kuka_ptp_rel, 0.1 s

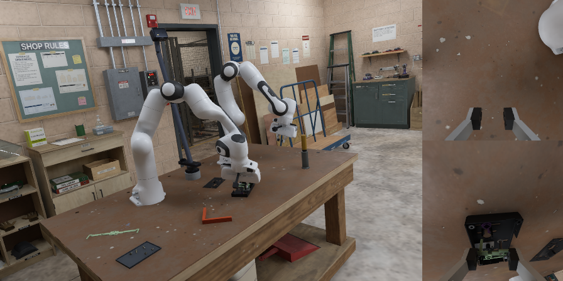R joints 61 29 -28 127 46 42 62, 477 -62 60, -23 18 -96, -89 -43 13, 38. L joints -73 -9 37 156 18 51 -144, 330 537 146, -17 -31 -94, -98 9 15, 29. Camera 1510 -1163 643, -73 66 -21, 69 72 -13

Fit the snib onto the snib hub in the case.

R: PTP_REL {A1 -0.03, A2 0.08, A3 0.06, A4 -0.03, A5 0.06, A6 -0.04, A7 -0.05}
R: GRIP(31.4)
L: PTP_REL {A1 -1.10, A2 2.94, A3 -0.96, A4 -2.06, A5 -3.43, A6 -2.07, A7 2.30}
